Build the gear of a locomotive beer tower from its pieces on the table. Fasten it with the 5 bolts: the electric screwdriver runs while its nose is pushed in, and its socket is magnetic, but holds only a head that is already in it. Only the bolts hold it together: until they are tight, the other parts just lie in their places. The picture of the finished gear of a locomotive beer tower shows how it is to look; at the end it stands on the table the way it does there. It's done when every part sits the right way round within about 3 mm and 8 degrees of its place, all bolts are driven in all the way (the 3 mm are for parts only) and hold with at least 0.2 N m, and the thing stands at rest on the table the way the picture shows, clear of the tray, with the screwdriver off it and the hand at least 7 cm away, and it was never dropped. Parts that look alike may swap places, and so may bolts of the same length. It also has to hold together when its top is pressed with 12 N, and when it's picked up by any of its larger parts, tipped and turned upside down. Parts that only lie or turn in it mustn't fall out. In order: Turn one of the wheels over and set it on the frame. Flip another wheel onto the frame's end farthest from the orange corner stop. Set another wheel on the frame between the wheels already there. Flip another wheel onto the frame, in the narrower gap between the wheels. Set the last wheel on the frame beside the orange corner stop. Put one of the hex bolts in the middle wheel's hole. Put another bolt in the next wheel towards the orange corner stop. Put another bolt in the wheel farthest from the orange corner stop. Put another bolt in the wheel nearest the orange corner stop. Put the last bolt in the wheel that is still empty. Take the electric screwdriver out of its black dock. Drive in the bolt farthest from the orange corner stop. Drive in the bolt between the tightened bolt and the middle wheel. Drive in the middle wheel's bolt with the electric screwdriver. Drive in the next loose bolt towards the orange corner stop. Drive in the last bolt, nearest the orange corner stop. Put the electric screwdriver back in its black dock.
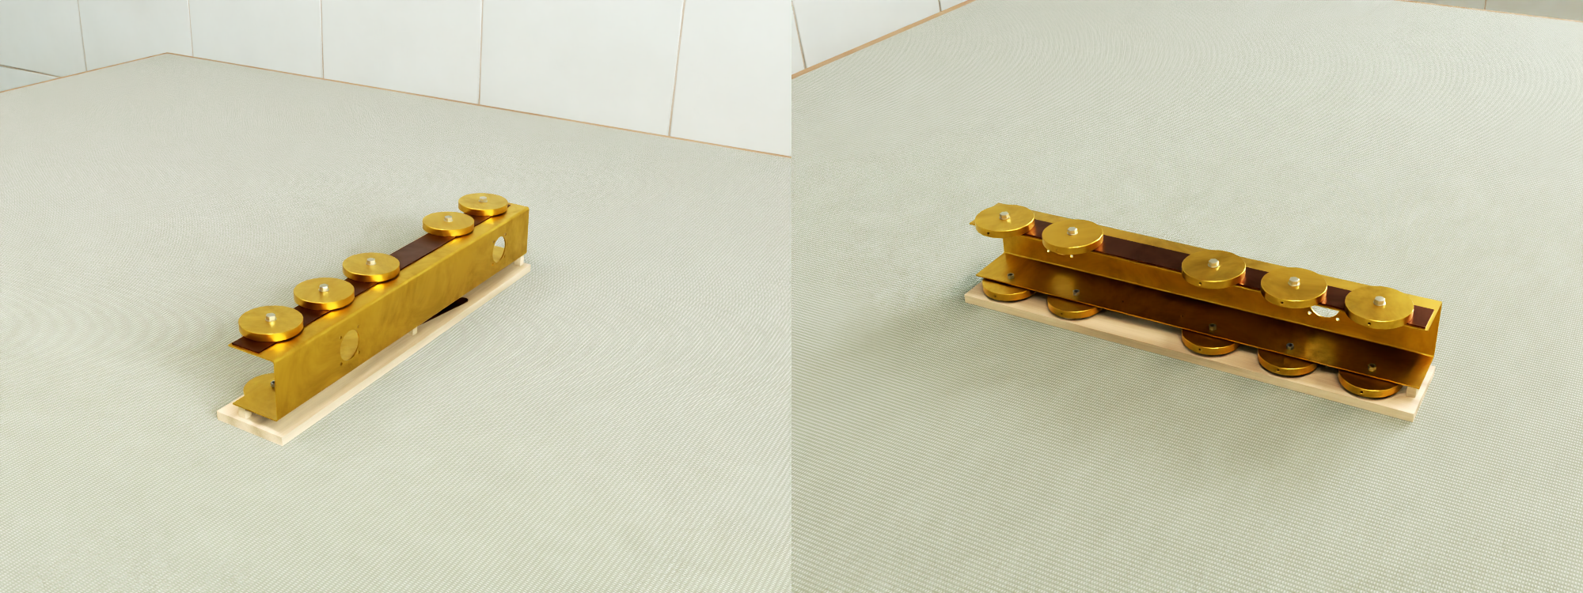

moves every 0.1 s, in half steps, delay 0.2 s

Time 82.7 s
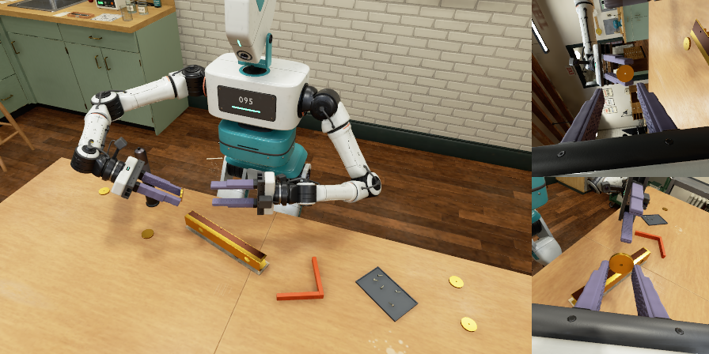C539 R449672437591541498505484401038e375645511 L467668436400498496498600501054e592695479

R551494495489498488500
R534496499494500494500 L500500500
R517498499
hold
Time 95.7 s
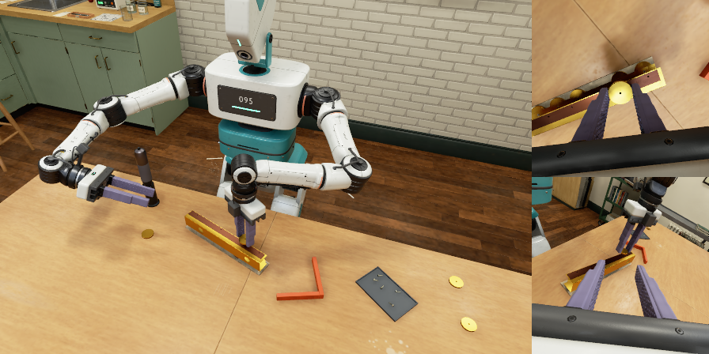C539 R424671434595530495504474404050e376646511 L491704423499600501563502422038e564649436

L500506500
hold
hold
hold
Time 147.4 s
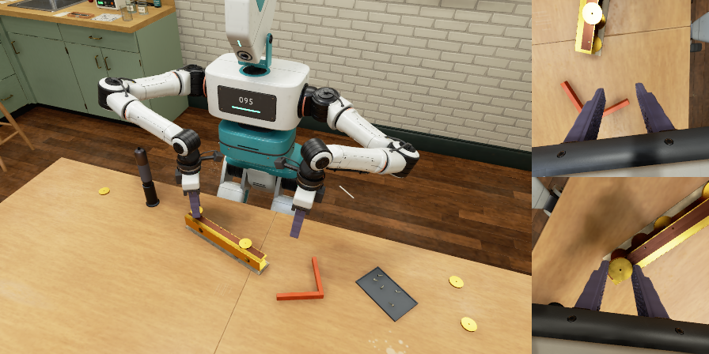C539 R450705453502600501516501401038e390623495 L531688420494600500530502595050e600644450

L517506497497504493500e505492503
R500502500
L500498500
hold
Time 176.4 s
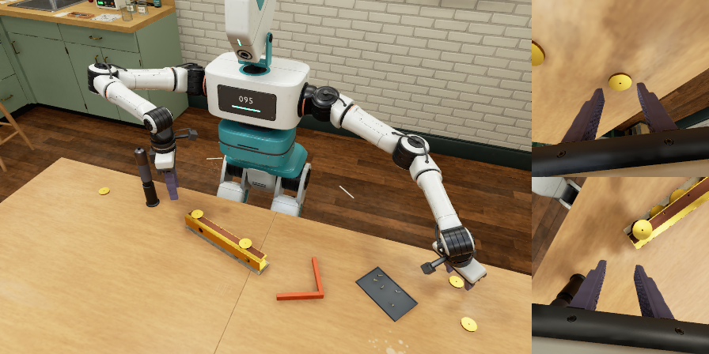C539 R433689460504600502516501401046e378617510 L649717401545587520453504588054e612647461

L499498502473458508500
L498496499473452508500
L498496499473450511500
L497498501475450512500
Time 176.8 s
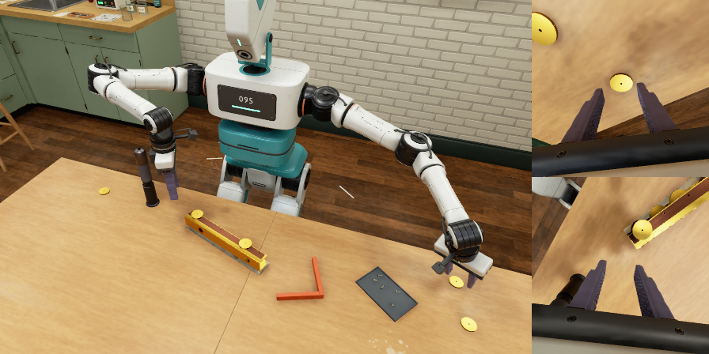C539 R434688460504600502516501401046e378617510 L649716401536592516430515570054e615645465

L499500502478450512500
L498502499480450513500
L498502499481450514500
L498504499483448515500
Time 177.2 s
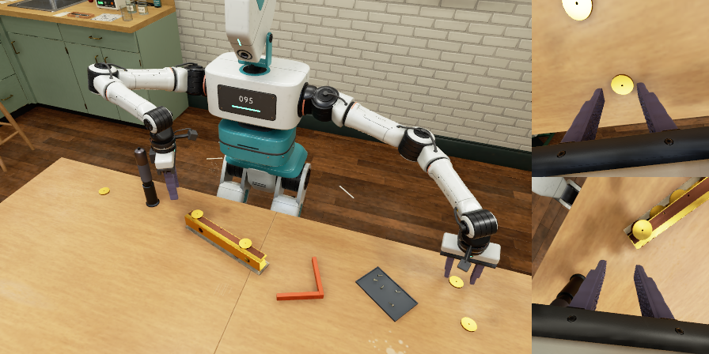C539 R434689460504600502516501401046e378617510 L648716401522597510408518535054e618644468

L498504499485450516500
L500506500488456514500
L500510500492466512500
L500516500494476508500
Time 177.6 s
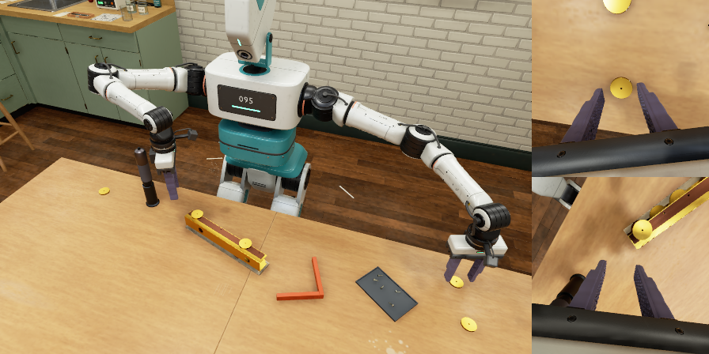C539 R433689460504600502516501401046e378617510 L648717401508600503400508496054e619643471

L500518500497486505500
L500518500499494502500
L498516499500498500460
L500508500500500500460
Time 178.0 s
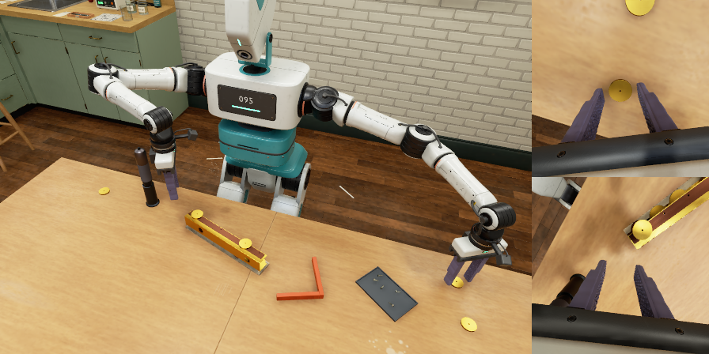C539 R433689460504600502516501401046e378617510 L648720401502600501402502479054e619644471

L500502500500502500460
hold
L500500500500500500500
L500500500500500500462
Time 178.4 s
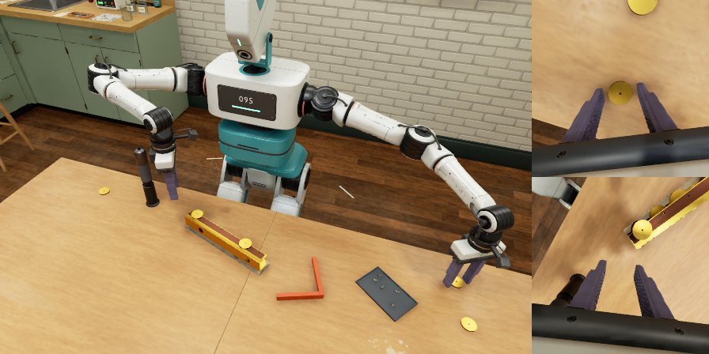C539 R433688460504600502516501401046e378617510 L648722401502600501402502479045e619645470

hold
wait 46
R500500500500500500508 L500498500
R504496493497496498500 L496484499501500503500
R510494485495492497500 L487464501
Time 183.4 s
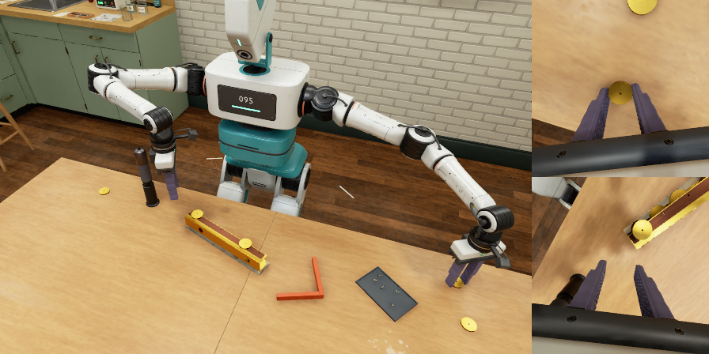C539 R433689460504600502516501401046e378617510 L648722401502600501402502479038e619645470

R516490472491486496500 L465448503503498507500
R523488462484480494500 L441440506507498512500
R525486459482476495500 L421442510508498517500
R526486457479474496500 L410446512508498520500
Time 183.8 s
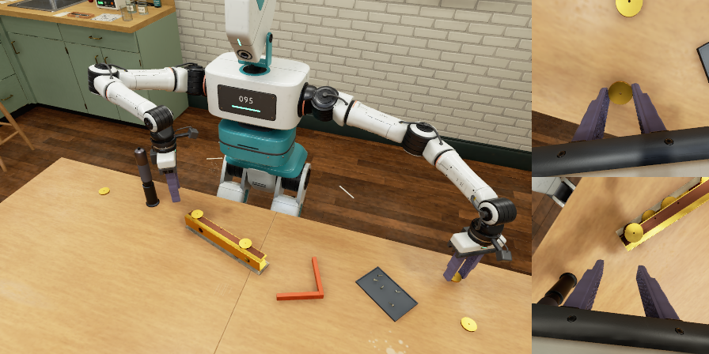C539 R437687454507600495526493404054e379618509 L641711402497600503402498478038e621641472

R528486454479476496500 L409454514510498521500
R527488453481476497500e508498491 L407460513510496521500
R526490450481476497500 L406466512510496521500e497496493
R526492450478476497500 L407470510512498522500
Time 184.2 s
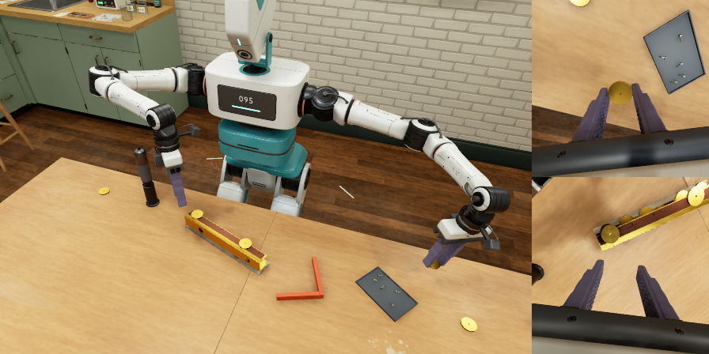C539 R442684444513598482543479412054e380618507 L621701405483598509404486476038e621640474

R528494451477476499500 L405472509512498522500
R528494451478476500500 L402474510510498521500
R529494452478476500500 L401472511510498521500
R529498452477478502500 L402474514512498522500
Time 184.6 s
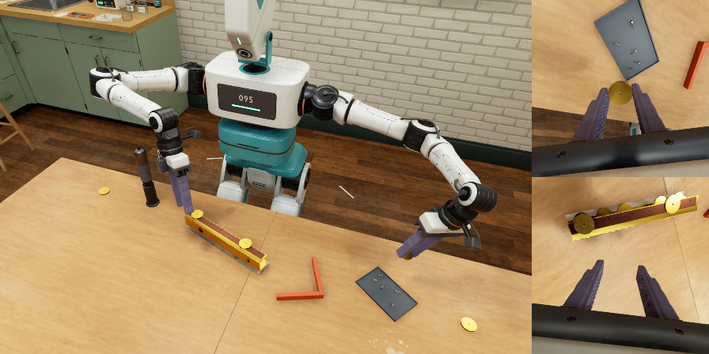C539 R448682433518594470558465427054e382619504 L600695407468593516408473472038e620640472

R525504452479480503500 L401476511512498522500e495500489
R522512457482484502500 L401478511510496521500
R517518463487488501500 L401476511510496521500
R513518473493494500500 L403478512510498521500
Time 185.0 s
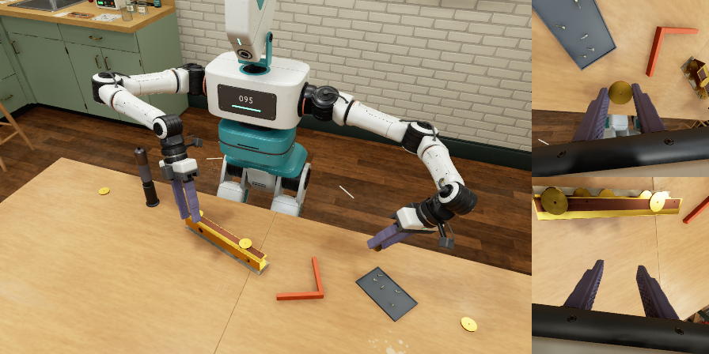C539 R454684422522589459569456442054e384622500 L578689410454586523413462468038e619641470

R508514484496498499500 L401480511512498522500
L400480510513498520500
L399480512511498519500
L401478511510498521500
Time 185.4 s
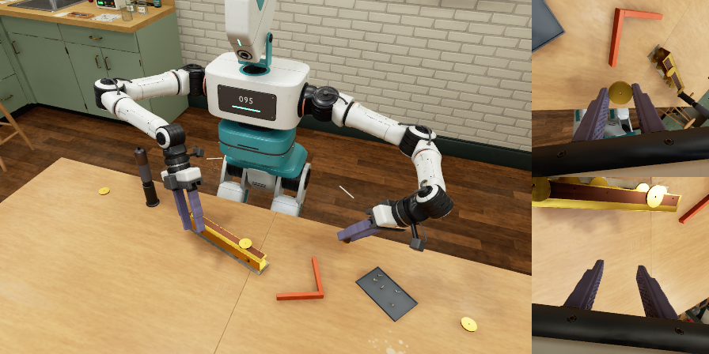C539 R456686418523587456571454446054e385624498 L556685413441575530421452463038e616643466

L401480511512496522500
R500500500 L399482512512498522500
L400484510510498521500
L402484510511498519500
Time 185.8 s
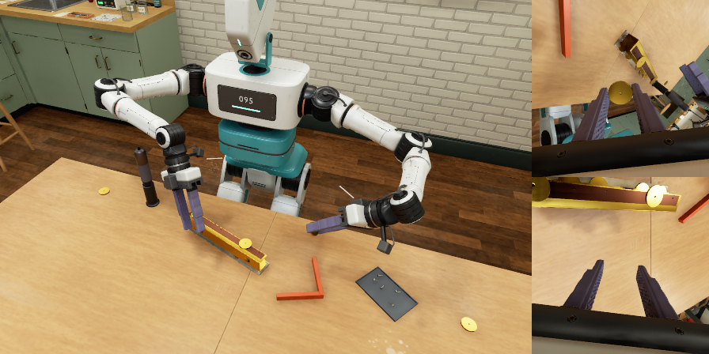C539 R456686419523587456571454446054e385624498 L534681416430562535429444457038e612647462

L404486511513498520500e475518476
L402490510513498520500
L402488510510498521500
L401486511510498521500
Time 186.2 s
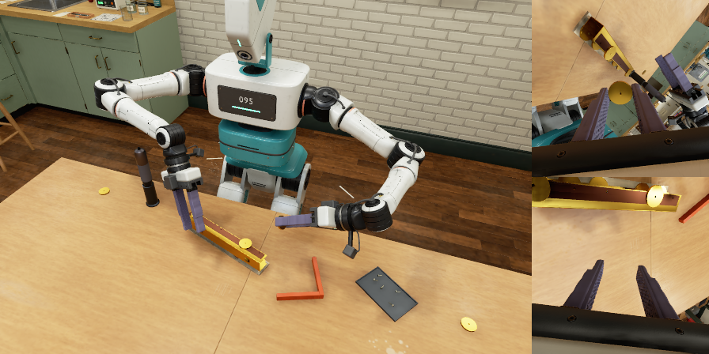C539 R456687419523587456571454446054e385625499 L512678418421547539439438450038e606652456

L401486511511498519500
L403486512511498519500
L410486512511498519500
L418488511511498517500
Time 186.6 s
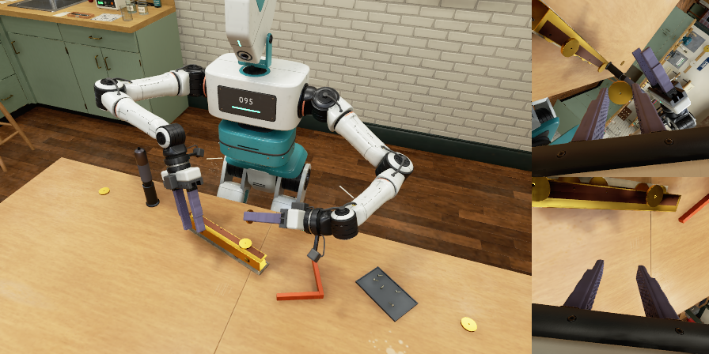C539 R456686418523587456571454446054e385625499 L490675421415531542449434445038e597658451

L435490507508498513500
L453494505505498511500
L474498502
hold
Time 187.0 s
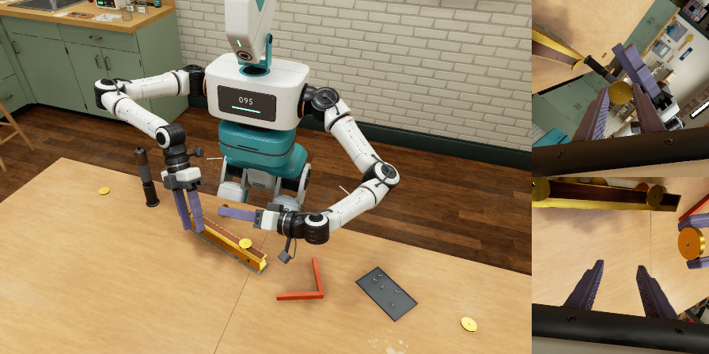C539 R456686419523587456571454446054e385625499 L475673423412519543456433440038e589664448

hold
hold
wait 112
R488492507 L499500502493502496500
R475484517 L499502504485502490500
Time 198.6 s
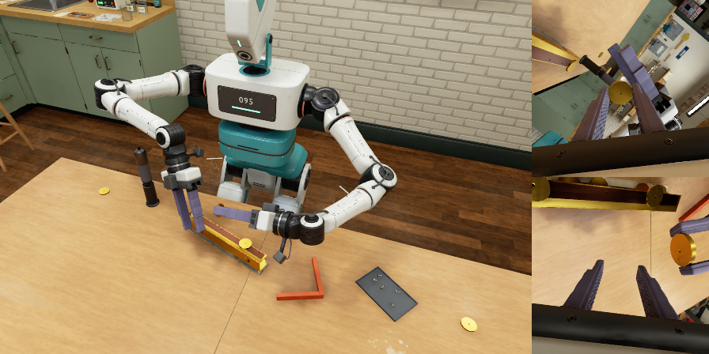C539 R456686419523587456571454446054e385625499 L474673423411519542457433440038e588664448

R453478527 L498506511474504481500
R433480532e456490555 L498508513464508474500
R418484537 L497512515461510469500
R412486538 L498514518457512467500
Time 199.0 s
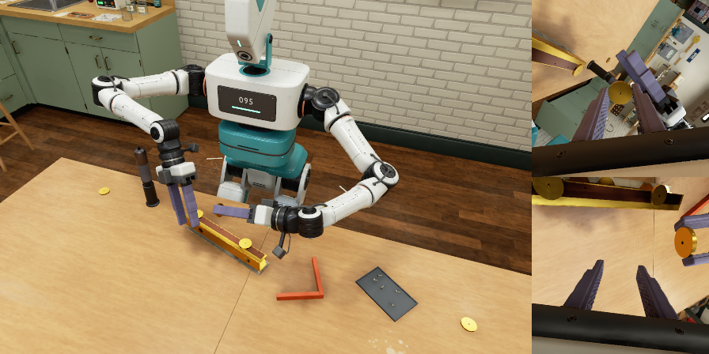C539 R448683423523587456571454446054e378623507 L474674425415534541448430451038e588658446

R415488535 L498516518458516465500
R421488532 L497518515461518465500
R437492526 L496520517463520466500
R453494520 L496522517464520464500
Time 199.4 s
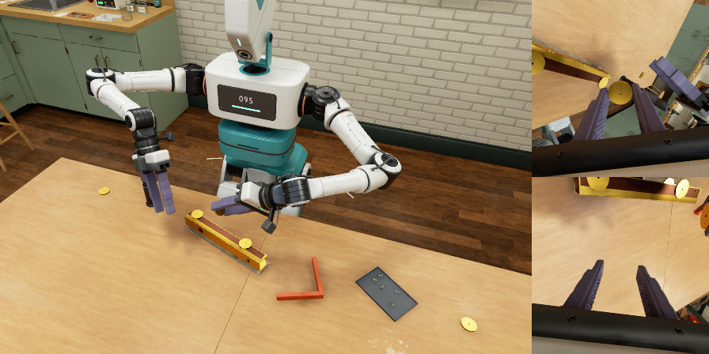C539 R429680431523587456571454447054e369625523 L473677428432566533427435480038e583647441

R473498511502500501500 L496524517465522462500
R491500503 L494528516467524463500
L494536516469526463500
L496542517473526461500
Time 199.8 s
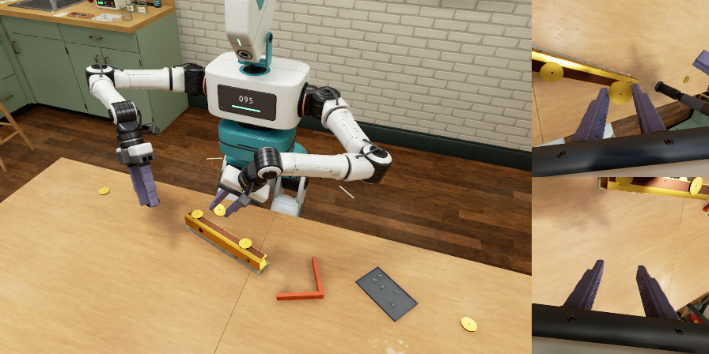C539 R421679435524587456571454447054e367626528 L472682432458589521411456509038e570638436

L496550517475526462500
L497556515478524464500
R500500500 L499560512483518472500
L500558507489514481500
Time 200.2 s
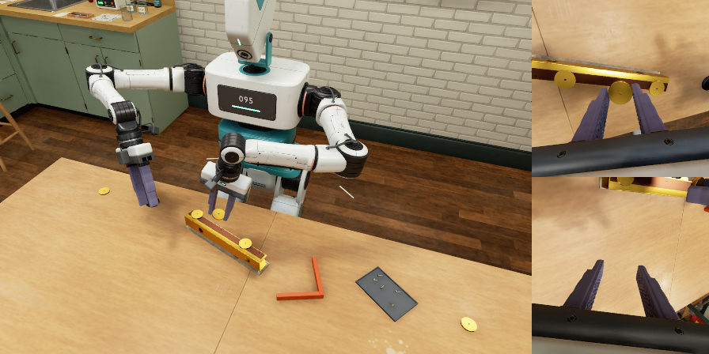C539 R421679435523587456571454446054e367626528 L471692435489599506407487534038e552633434

L499548504495508489500
L499534502
L502522501500500500500
L502514501500500500500
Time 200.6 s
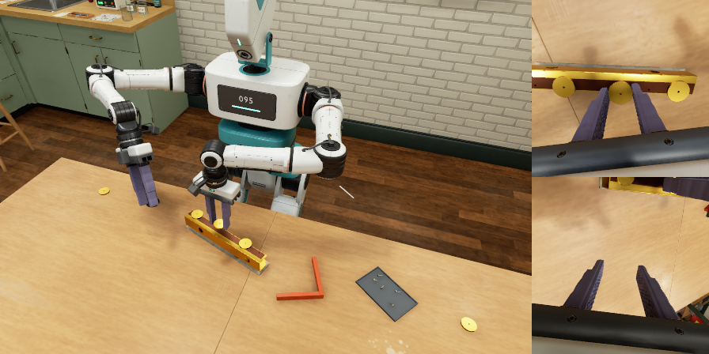C539 R421679435523587456571454446054e367626528 L471704437503600499410503543038e545636434

L500508500
hold
hold
hold
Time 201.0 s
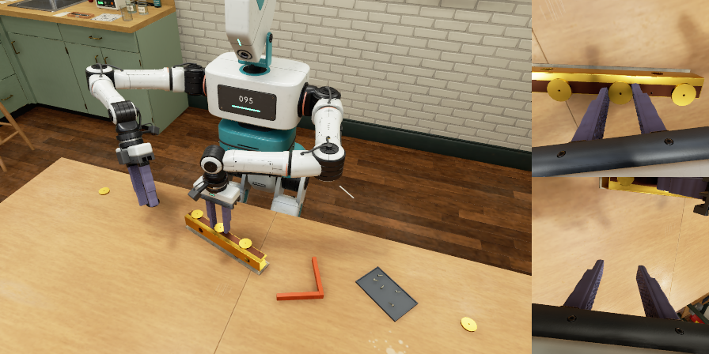C539 R421679435523587456571454446054e367626528 L471707437503600499410503543038e546637434

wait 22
L500502500
hold
L502504501499500502500
hold
L502504501
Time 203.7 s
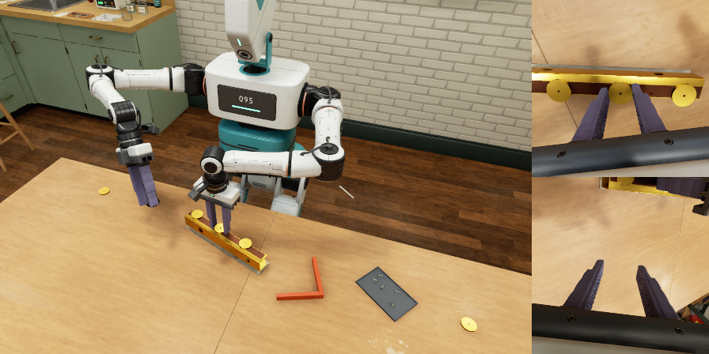C539 R421679435523587456571454446054e367626528 L471707437502600499409502542038e546637434

hold
L500502500
L500502500500500500515
L500502500500500500508
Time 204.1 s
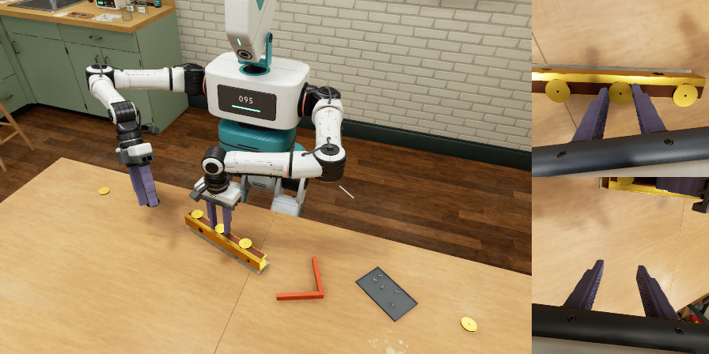C539 R421679435523587456571454446054e367626528 L471708437502600499409502542038e546638434

hold
hold
hold
hold
hold
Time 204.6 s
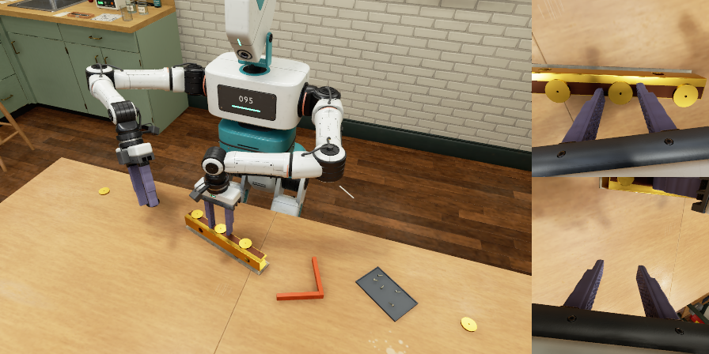C539 R421679435523587456571454446054e367626528 L471708437502600499409502542046e546638434

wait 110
R489502505503504499500 L503488499
R472506513509512501500 L506468499
R451510523514520504500 L522446496
R436516532520528506500 L545432489500498500500
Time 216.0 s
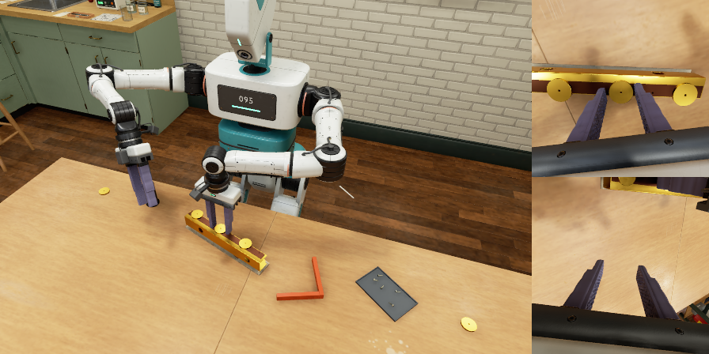C539 R418679436521588458569456442054e367626529 L472705437502600499409502542046e547636434

R426522540523534505500e498490518 L569436483500496500500
R419524542522538507500 L584450479501496498500e580472505
R416524543522540510500 L593464475501496498500
R416526543522540510500 L597474473501496498500
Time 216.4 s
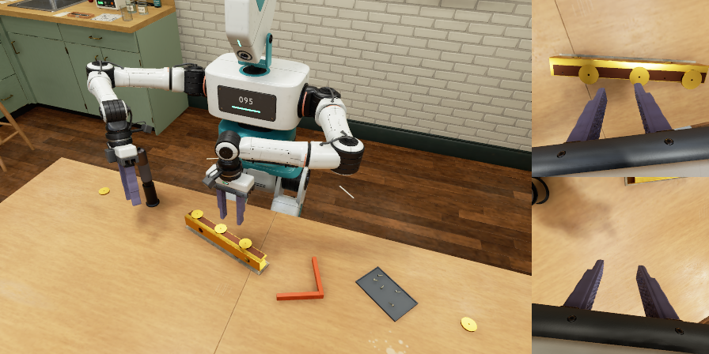C539 R403683444508595469553469421054e366624533 L486692433502600499409502540046e561630435

R417530541519538510500 L600488473503496499500
R417526538517538514500 L600492473501494498500
R417526538516540515500 L601498474501494498500
R417528541516540515500 L601504474501496498500
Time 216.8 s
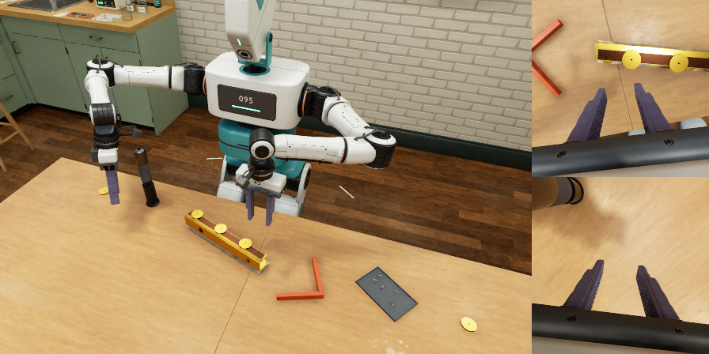C539 R384689453493598483529486405054e365624536 L508688427501600499407502537046e582629439

R416532543513538516500 L596508475501496498500
R417532538512538518500 L588506477501496498500
R417534538511538519500 L573506481
R420538538510536521500 L556506484498498499500
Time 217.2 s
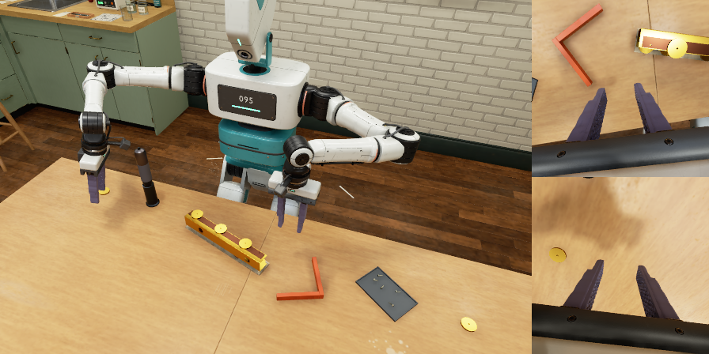C539 R366696462478598498500498400054e365626536 L529689422501600500406501534046e599631448

R420542538507536522500 L535504490498498499500
R419544535506536523500
R424548531506530521500e503510485
R436552527504526519500
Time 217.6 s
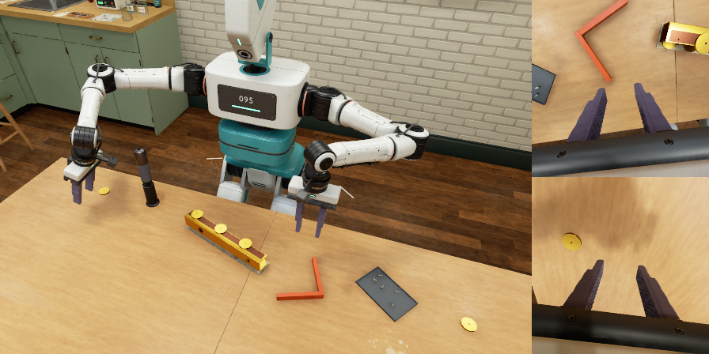C539 R349705471465593513472502404054e365630535 L537689419501600499406502533046e604632452

R456550519502518516500
R476546511502510508500
R489528505
R497510501
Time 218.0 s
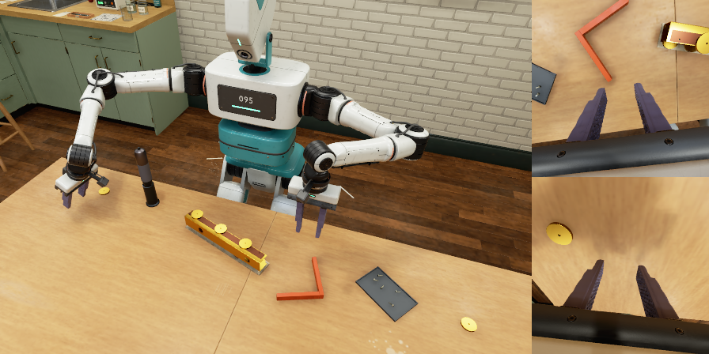C539 R338716475457588521458501409054e366633531 L537689419502600499406502533046e604632452

R500502500
hold
hold
hold
hold
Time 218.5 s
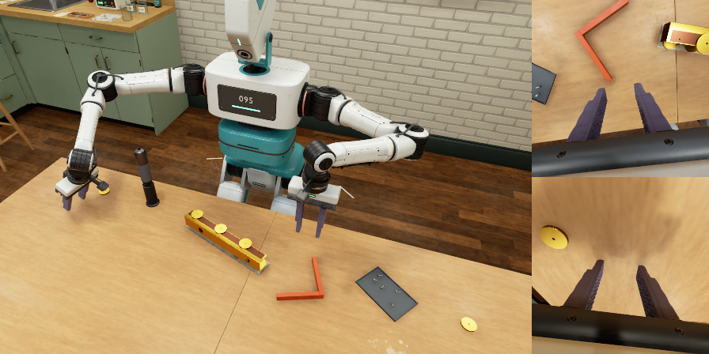C539 R338717475457588521457501409054e366634531 L537689419502600499406502533046e604632452

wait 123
R506498506500504500500
R513496516502510501500
R523492530501518503500
R533490544502528504500
R540490553503532502500
